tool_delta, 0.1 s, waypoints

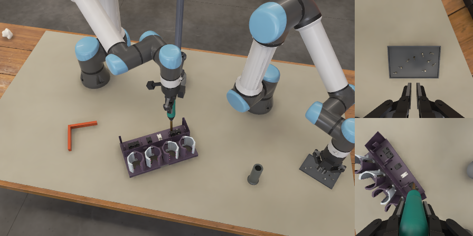R -21 1037 816, 0 100 1, 27 -1 96, 36. L 590 1165 598, 0 100 0, 78 0 -63, 10. Camera 2011, 0 81 59, 100 0 0

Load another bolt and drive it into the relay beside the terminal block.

R501501499500500501491 L500500500500500501500
